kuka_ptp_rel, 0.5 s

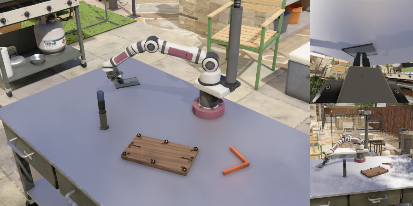R joints 55 69 56 -70 80 -87, 168 -522 51, -59 -34 -73, 54 -84 -4, 6. Camera 1370 1070 1114, -58 -63 -52, -72 69 -3

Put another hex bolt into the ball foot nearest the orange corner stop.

PTP_REL {A1 -8.85, A2 -10.92, A3 13.00, A4 12.03, A5 -3.40, A6 -8.31}
GRIP(0.0)
